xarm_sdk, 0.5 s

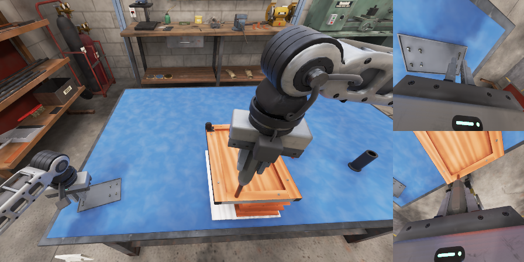R 297 -111 1089, 0 0 -100, -21 -98 0, 29. L 348 417 803, -4 13 -99, -29 95 14, 12. Base. Head 0 45. Camera 121 0 1366, 71 0 -71, 0 -100 0
right.set_servo_cartesian([297.2, -111.3, 1089.0, -180.0, 0.1, -12.3])
right.set_gripper_position(223)
left.set_servo_cartesian([347.6, 417.4, 802.9, 172.2, 0.0, -162.9])
left.set_gripper_position(92)
base.move(0.0, 0.0, 0.0)
head.move(-0.1, 45.0)

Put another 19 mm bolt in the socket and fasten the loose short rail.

right.set_servo_cartesian([297.8, -111.2, 1083.9, -179.6, -0.2, -12.3])
right.set_gripper_position(0)
left.set_servo_cartesian([348.8, 420.4, 779.6, 171.9, 0.0, -163.5])
head.move(-0.2, 45.0)
